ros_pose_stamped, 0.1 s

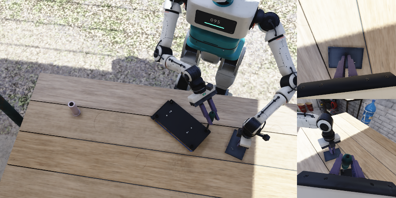R 553 158 246, 38 61 -69, 85 -53 0, 31. L 530 332 31, 0 -1 -100, 99 12 0, 10. Base. Camera 1207 166 1661, -40 -22 -89, -41 91 -4
right_pose: {position: {x: 0.5533, y: 0.1581, z: 0.2455}, orientation: {x: -0.805, y: -0.444, z: -0.343, w: 0.191}}
right_gripper: {position: 0.0305}
left_pose: {position: {x: 0.5304, y: 0.3315, z: 0.0310}, orientation: {x: 0.663, y: 0.749, z: -0.002, w: 0.002}}
left_gripper: {position: 0.0097}
base: {forward: 0.0000, left: 0.0000, turn_left: 0.000}

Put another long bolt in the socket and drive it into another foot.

right_pose: {position: {x: 0.5522, y: 0.1561, z: 0.2425}, orientation: {x: -0.805, y: -0.445, z: -0.343, w: 0.191}}
right_gripper: {position: 0.0206}
left_pose: {position: {x: 0.5301, y: 0.3312, z: 0.0313}, orientation: {x: 0.663, y: 0.749, z: -0.002, w: 0.002}}
left_gripper: {position: 0.0098}
